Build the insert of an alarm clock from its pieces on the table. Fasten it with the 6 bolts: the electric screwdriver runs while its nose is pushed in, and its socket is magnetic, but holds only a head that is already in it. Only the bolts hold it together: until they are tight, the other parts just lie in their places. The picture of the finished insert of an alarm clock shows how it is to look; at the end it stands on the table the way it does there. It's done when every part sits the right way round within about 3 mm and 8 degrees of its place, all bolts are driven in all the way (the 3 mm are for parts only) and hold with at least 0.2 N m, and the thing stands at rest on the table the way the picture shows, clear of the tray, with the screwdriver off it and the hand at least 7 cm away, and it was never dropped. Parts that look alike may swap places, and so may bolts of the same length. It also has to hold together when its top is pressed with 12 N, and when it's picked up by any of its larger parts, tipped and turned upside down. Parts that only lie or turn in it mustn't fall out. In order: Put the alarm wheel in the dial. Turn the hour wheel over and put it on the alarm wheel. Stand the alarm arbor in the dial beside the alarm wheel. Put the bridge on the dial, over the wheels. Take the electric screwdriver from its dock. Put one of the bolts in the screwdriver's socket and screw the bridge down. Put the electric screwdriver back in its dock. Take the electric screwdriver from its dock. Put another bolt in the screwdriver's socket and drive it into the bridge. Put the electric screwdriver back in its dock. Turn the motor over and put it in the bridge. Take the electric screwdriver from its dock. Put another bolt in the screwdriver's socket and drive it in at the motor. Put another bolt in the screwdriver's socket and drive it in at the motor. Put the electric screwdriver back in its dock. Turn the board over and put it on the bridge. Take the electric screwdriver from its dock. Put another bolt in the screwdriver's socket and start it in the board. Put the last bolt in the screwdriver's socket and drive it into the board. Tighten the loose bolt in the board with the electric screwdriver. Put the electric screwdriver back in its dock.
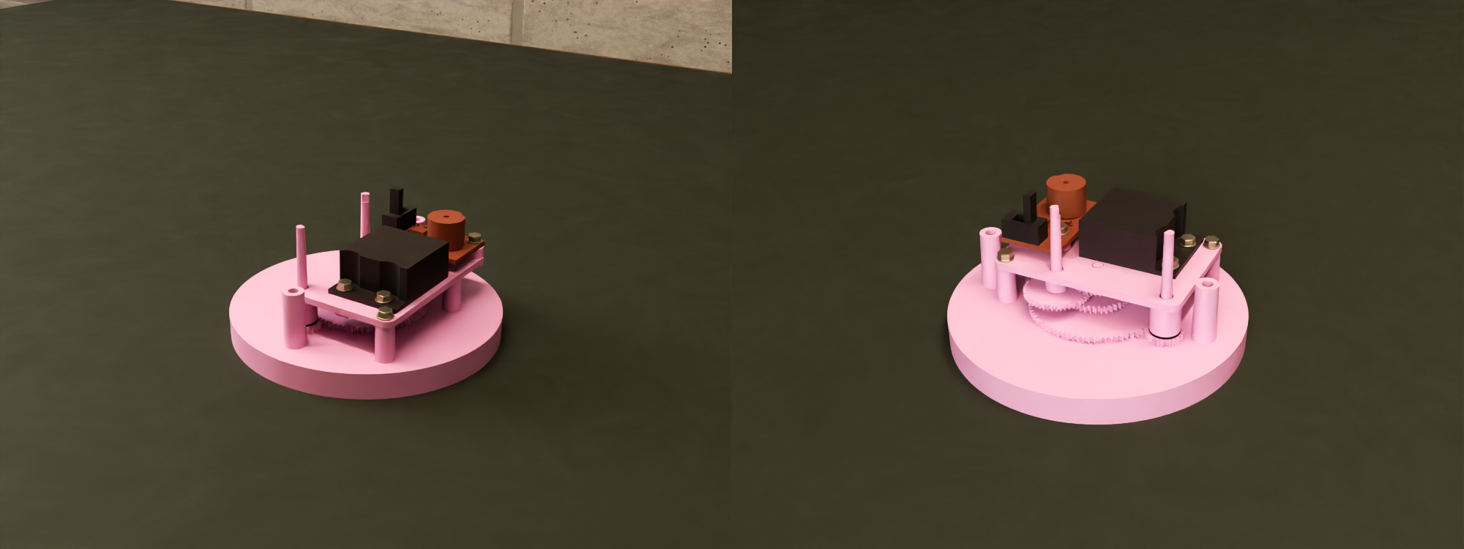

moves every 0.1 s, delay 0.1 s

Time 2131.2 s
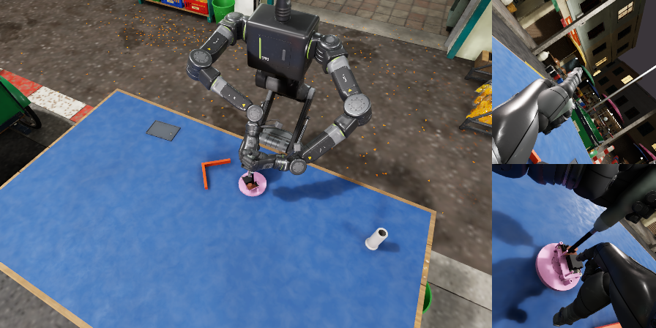C554 R505749429498599490476490404069t515490623i515604624m506544574r490540566l479539559e451675503 L493705418422480560559512580000t566405579i521455585m505464576r489466572l471456573e603686446

hold
hold
hold
hold
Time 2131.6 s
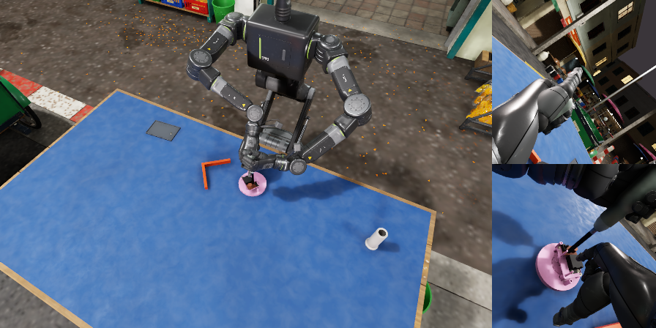C554 R505749429498599490476490404069t515490623i515604624m506544574r490540566l479539559e451675503 L493705418422480560559512580000t566405579i521455585m505464576r489466572l471456573e603686446

hold
hold
hold
hold
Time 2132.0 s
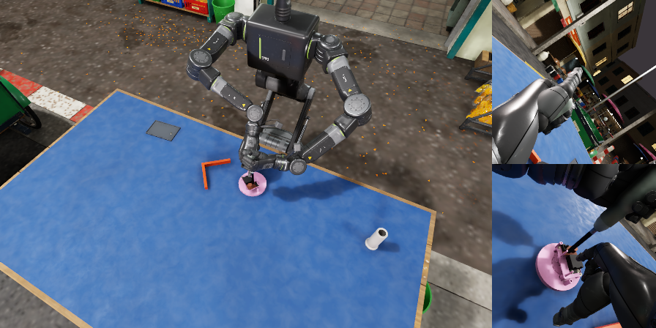C554 R505749429498599490476490404069t515490623i515604624m506544574r490540566l479539559e451675503 L493705418422480560559512580000t566405579i521455585m505464576r489466572l471456573e603686446

hold
hold
hold
hold
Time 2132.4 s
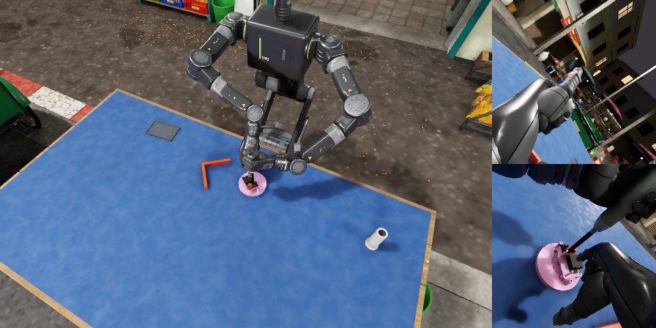C554 R505749429498599490476490404069t515490623i515604624m506544574r490540566l479539559e451675503 L493705418422480560559512580000t566405579i521455585m505464576r489466572l471456573e603686446

hold
hold
hold
hold
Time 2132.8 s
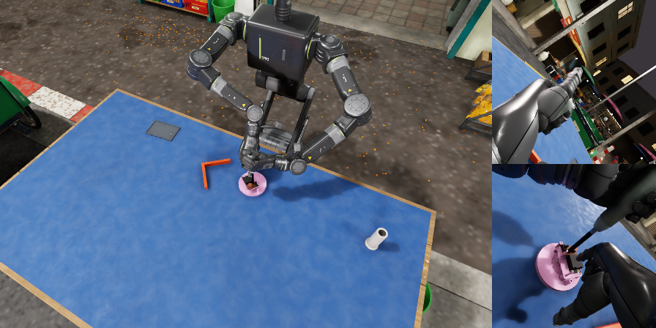C554 R505749429498599490476490404069t515490623i515604624m506544574r490540566l479539559e451675503 L493705418422480560559512580000t566405579i521455585m505464576r489466572l471456573e603686446

Lm500499495
Li500501496
Lr500499496
hold
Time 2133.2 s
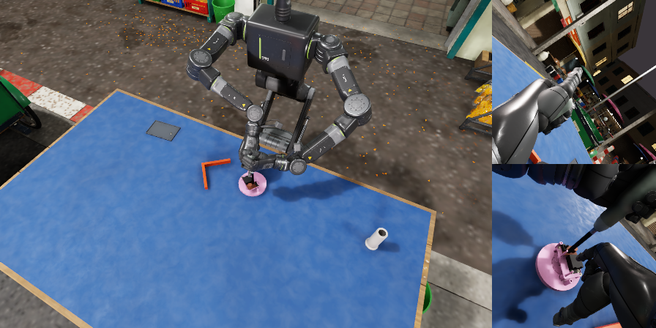C554 R505749429498599490476490404069t515490623i515604624m506544574r490540566l479539559e451675503 L493705418422480560559512580000t566405579i521455585m505464576r489466572l471456573e603686446

hold
Lm500499496
hold
hold
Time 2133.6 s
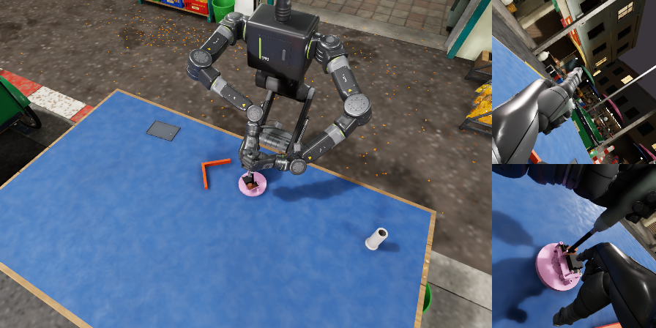C554 R505749429498599490476490404069t515490623i515604624m506544574r490540566l479539559e451675503 L493705418422480560559512580000t566405579i521455585m505464577r489467572l471456573e603686446

hold
hold
R499501501
R499506501
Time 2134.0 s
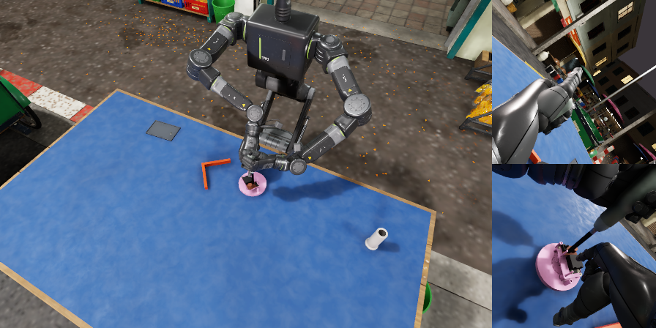C554 R505749429498599490476490404069t515490623i515604624m506544574r490540566l479539559e451675503 L493705418422480560559512580000t566405579i521455585m505464577r489467572l471456573e603686446

R499513501
R500512501
hold
R500502502500500499500 L500496502
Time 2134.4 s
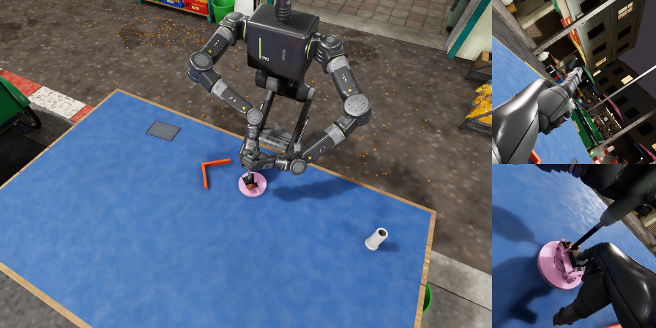C554 R505753429498599489476489404070t515490623i515605624m506544574r490540566l479539559e451678502 L494705418422480560559512580000t566405579i521455585m505464577r489467572l471456573e603686446

L500493502
Ri500498501 L500490501
L499489501
L500488501
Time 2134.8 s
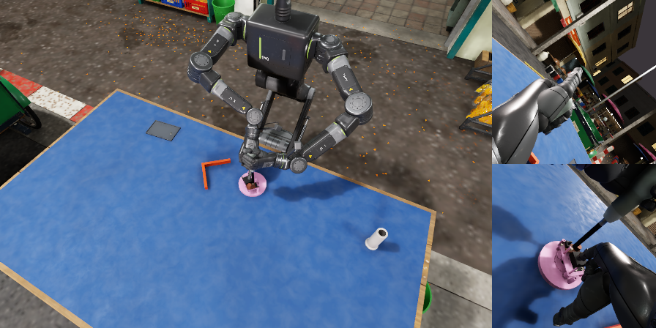C554 R505753429499599489476489404070t515490623i515605624m506544574r490540566l479539559e451678503 L494702418422481560559512580000t566405579i521455585m505464577r489467572l471456573e603685446

Ri501497501 L500488501
R499496502 L500489501
R499488502 L499492501
R500483502i500497501
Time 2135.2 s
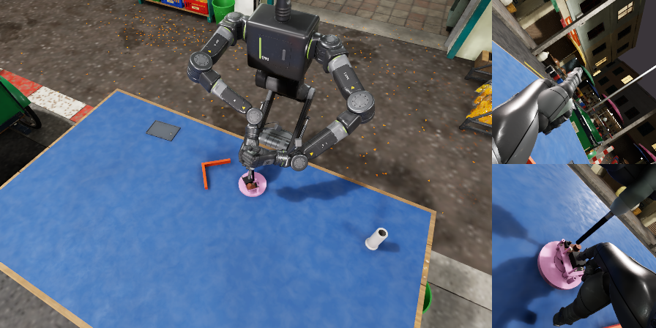C554 R505752429499599490476490404069t515490623i516603625m506544574r490540566l479539559e451677503 L494699418422481560559512580000t566405579i521455585m505464577r489467572l471456573e605683446

R500481501i499500500e500487500 L500497502
R499484501i500501500
R499488501
R499494502i500501500 L499499502
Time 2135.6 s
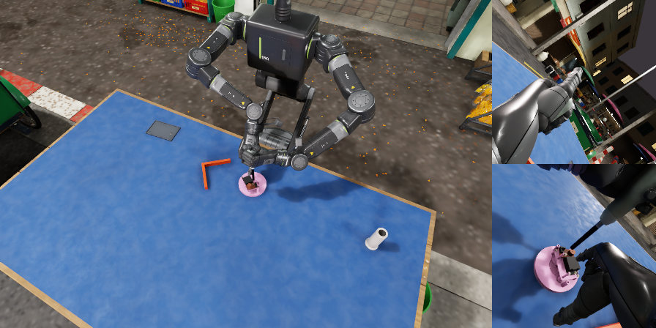C554 R505746429499599490476490404069t515490623i515604624m506544574r490540566l479539559e450673503 L494698418422481560559512580000t566405579i521455585m505464577r489467572l471456573e605682446

hold
hold
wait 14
R500498501 L500497502i500500497m500499498r500499499
R500495501 L499492501r500499498
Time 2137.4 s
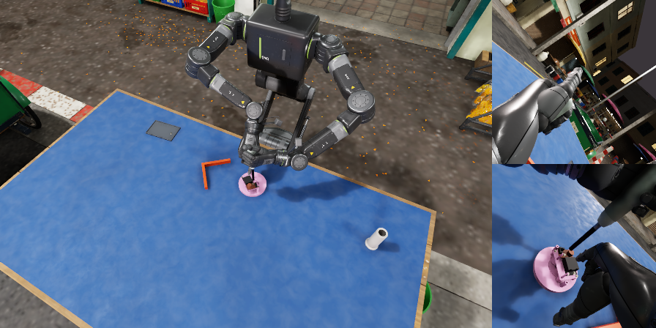C554 R505745429499599490476490404069t515490623i515603625m506544574r490540566l479539559e450673503 L494698418422481560559512580000t566405579i521455585m505464577r489467572l471456573e605682446

R500492501 L499487501i500501496m500499497l500500498
R500490501 L499482501i500501496m500499497r500499498
R500490502500501501500 L500481502i500501494m500500493r500499494
R500491502 L500484502
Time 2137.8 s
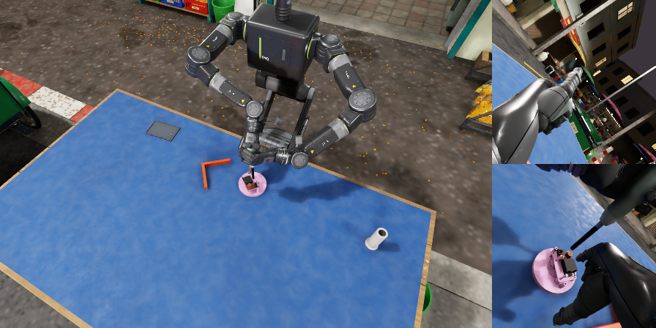C554 R505742429499599490476490404069t515490623i515603625m506544574r490540566l479539559e450671503 L494693418422481560559512580000t566405579i521455585m505463577r489466573l471456573e606680446

R500493502 L500490502
hold
L499497502m500499494l500501499
hold
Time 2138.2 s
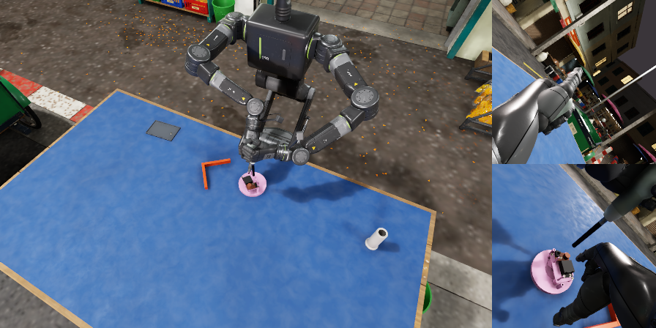C554 R505741429498599490475490404069t515490623i515603625m506544574r490540566l479539559e450670503 L494690418422481560559512580000t566405579i521456584m505464576r489467572l471457573e607679446

hold
Ll500500498
Li500501495
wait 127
Rt500499500i500502499
Rt500498500i500503499
hold
hold
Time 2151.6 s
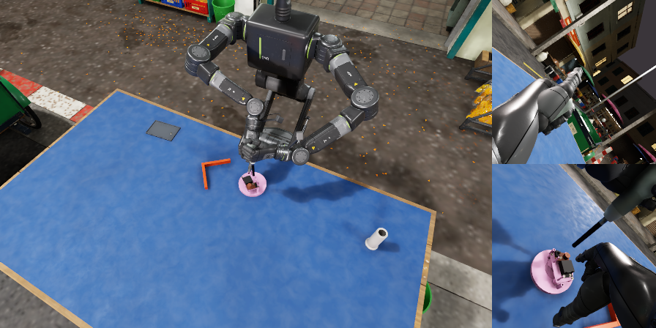C554 R505741429498599490475490404070t515488623i515603625m506544574r490540566l479539559e450670503 L494690418422481560559512580000t566405579i521456584m505464576r489467572l471457573e607679446

hold
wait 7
Rt500507502i500498501
R495499504500502500500t500512502i500493502
R489499508500504500500t500515501i500489502
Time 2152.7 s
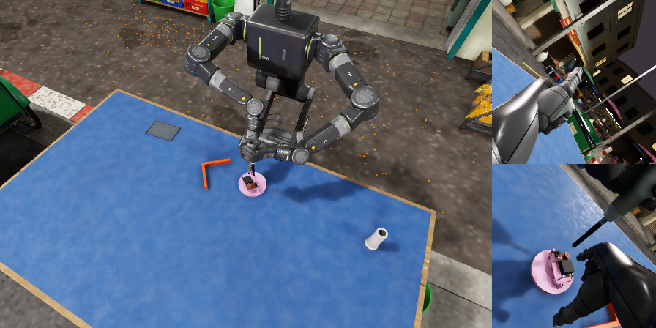C554 R504741430498599490474490404065t515494625i515603625m506544574r490540566l479539559e450670504 L494690418422481560559512580000t566405579i521456584m505464576r489467572l471457573e607679446

R480500514500507499500t500511500i500488501e486497507
R472501520500509499500t500509499i500489500 Le498498499
R464501525501512499500t500510500i500490500
R459500527501513499500t500514500i500490500
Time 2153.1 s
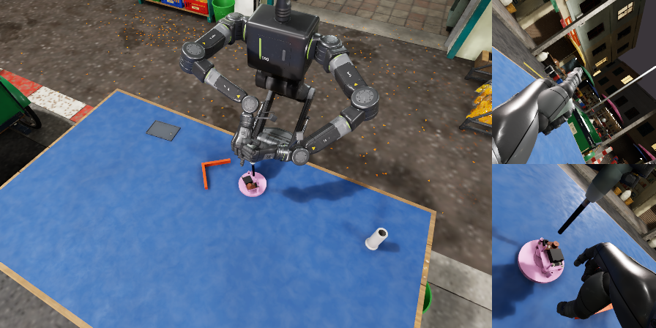C554 R494741437498600490462490408043t515508624i515588626m506544574r490540566l479539559e442669508 L494690418422481560559512580000t566405579i521456584m505464576r489467572l471457573e606678446

R457502529501514499500t500513500i500490500e472499520
R456503529502514500500t500510500i500490500
R457503527502514500500t500508500i500488500
R456504527501514499500t500508500i500487500e476499524
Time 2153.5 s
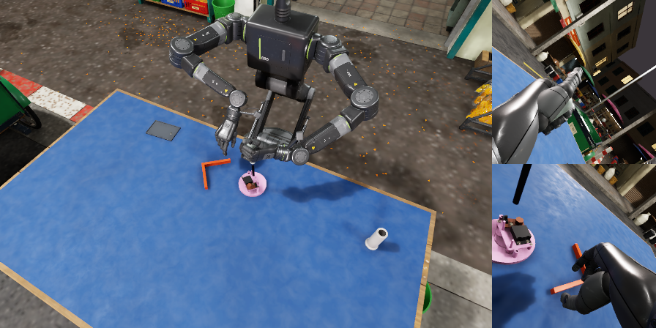C554 R475743449497600493444493417023t515522625i515575626m506544574r490540566l479539559e430669518 L494690418422481560559512580000t566405579i521456584m505464576r489467572l471457573e607678446

R456504527501514499500t500509500i500486500
R457502525501514499500t500509500i500493500
R457503526502514499500t500504500i500494500e480501525
R457501526502514499500t500504500
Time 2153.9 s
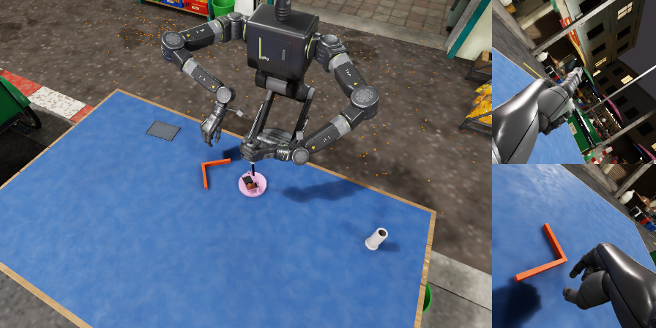C554 R457744459498600495428495430007t515531625i515563626m506544574r490540566l479539559e420669529 L493690418422481560559512580000t566405579i521456584m505464576r489467572l471457573e607678446

R457500527501515500500t500504498i501493498m500500499
R458501527501515500500t500502499i500499499m500499500e484499529
R457503528501514500500m500499500
R456502527501514499500t500499501
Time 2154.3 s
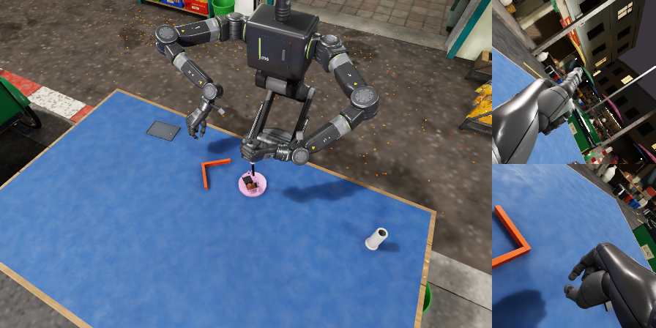C554 R439745470498600496415496447002t515534624i516559625m506543574r490540566l479539559e413669542 L493690418422481560559512580000t566405579i521456584m505464576r489467572l471457573e606677446

R457503526502514499500e487501530 Lr499499495
R458501524501514499500
R458501524501514500500
R457502525501514500500 Lm500499494r500499495
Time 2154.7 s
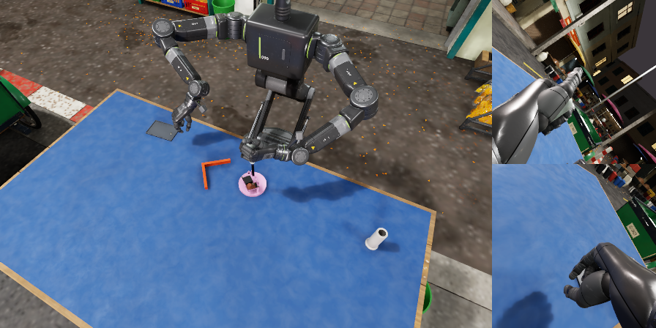C554 R421747481499600498406498465003t515533624i516560625m506543574r490540566l479539559e408670555 L493690418422481560559512580000t566405579i521456584m505464576r489467571l471457573e606678446

R460502526501514499500e494500525
R464503525501513499500
R473507518501510500500
R484514510501506500500
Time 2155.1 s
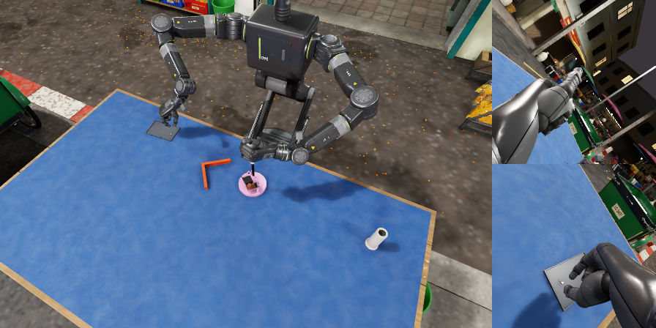C554 R406749491500600500402500483003t515533624i516560625m506543574r490540566l479539559e406671565 L493690418422481560559512580000t566405579i521456584m505465576r489467571l471457573e606678446

R494516504
R499514501
R501508500
R501502500
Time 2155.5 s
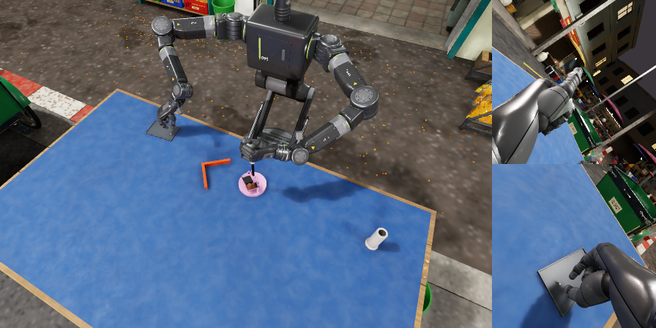C554 R404755492500600500401500485003t515533624i516560625m506543574r490540566l479539559e406673564 L493690418422481560559512580000t566405579i521456584m505465576r489467571l471457573e606678446

hold
hold
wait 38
R500501500500502500500
R500504498500504500500
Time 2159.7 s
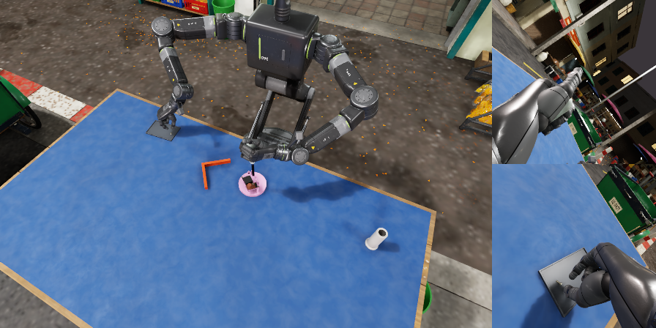C554 R404755491500600500401500486003t515533624i516560625m506543574r490540566l479539559e406673564 L493690418422481560559512580000t566405579i521456584m505465576r489467571l471457573e606678446

R501507496500505500500
R501509495499506501500
R501508497499505501500
R501507499500504500500e502501491
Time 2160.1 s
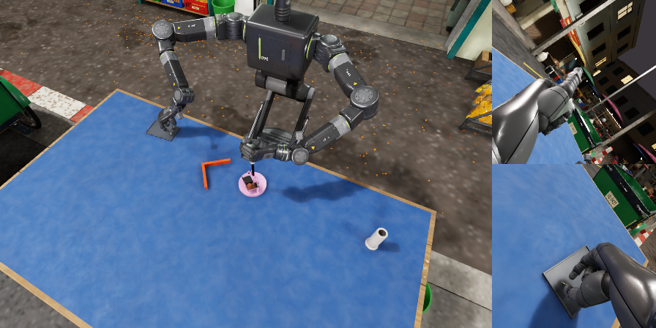C554 R404759489500600500400500493003t515533624i516560625m506543574r490540566l479539559e407676559 L493690418422481560559512580000t566405579i521456584m505465576r489467571l471457573e606678446

R501505500
R500506500
hold
R500501501
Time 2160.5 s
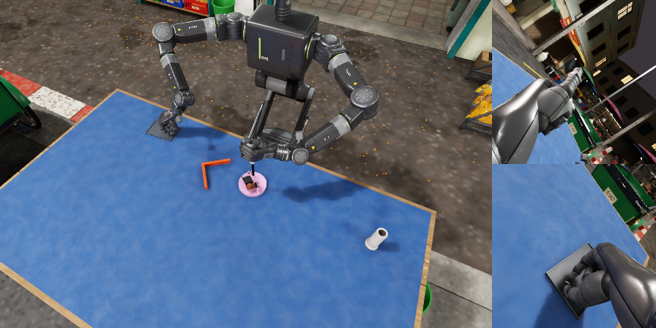C554 R404761489500600500400500495003t515534624i516560625m506543574r490540566l479539559e407676557 L493690418422481560559512580000t566405579i521456584m505465576r489467571l471457573e606678446

Rt500502500i500500501
Rt500506500i500497501
Ri500496500m500501500
Rt500505500i501494500
Rt500505500i501493500
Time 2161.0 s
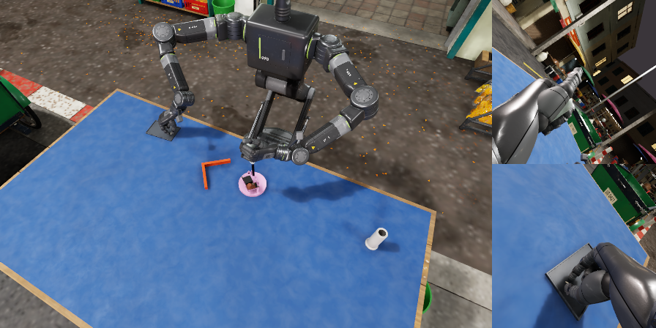C554 R404761489500600500400500495000t515538625i516558626m506543574r490540566l479539559e407676557 L493690418422481560559512580000t566405579i521456584m505465576r489467571l471457573e606678446

Rt500503500
Rt500506498i501492497m500500499r500500499l500500499
Rt500507498i501492498m500500497r500500497l500500497
Rt501508498i501494498
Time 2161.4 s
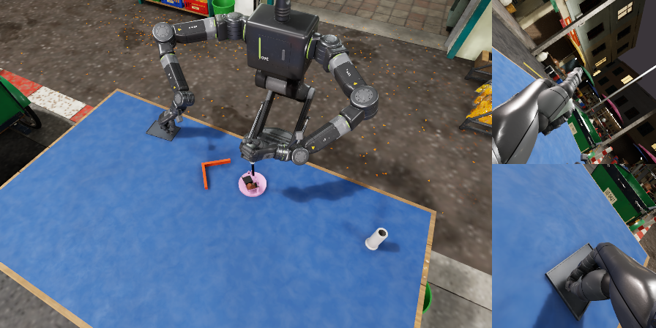C554 R404761489500600500400500495000t515542624i517550625m506544574r490540565l479539559e407676557 L493690418422481560559512580000t566405579i521456584m505465576r489467571l471457573e606678446

Rt501509498i501494498m500500497r500500497
Rm500500497r500500497l501501498
Rm500500497l501501498
Rm500500497r500501498l500501498
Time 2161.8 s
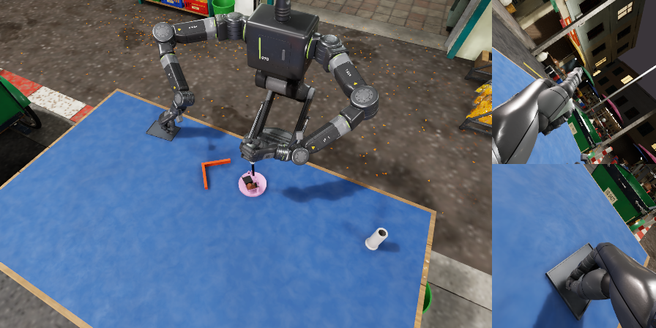C554 R404761489500600500400500495000t515543625i517550625m506544570r490540561l479540556e407676557 L493690418422481560559512580000t566405579i521456584m505465576r489467571l471457573e606678446

R500501506m500500497l500501498
R500501512r499501499
R499501517
R498501518
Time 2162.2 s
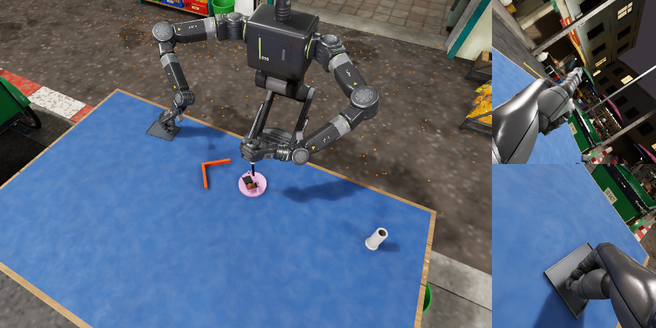C554 R404761492500600500400500495000t515543625i517550625m506544566r490541560l479541554e407676561 L493690418422481560559512580000t566405579i521456584m505465576r489467571l471457573e606678446

R497501517
R498501516
R499501512t501504499i501496499m500500501r500500501l501499501
Rt500497500i499504500m500500505r500499503l501498503
